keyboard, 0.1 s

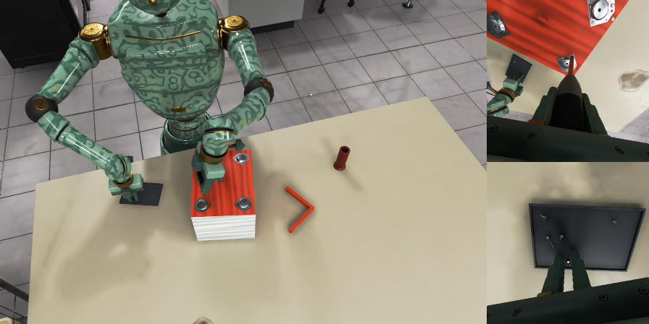R -432 1203 692, 0 100 0, 98 0 20, 13. L -129 890 559, -28 95 -9, 32 0 -95, 36. Base. Camera 1219, -1 82 58, 100 2 0

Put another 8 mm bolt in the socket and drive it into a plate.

L> f1 x10
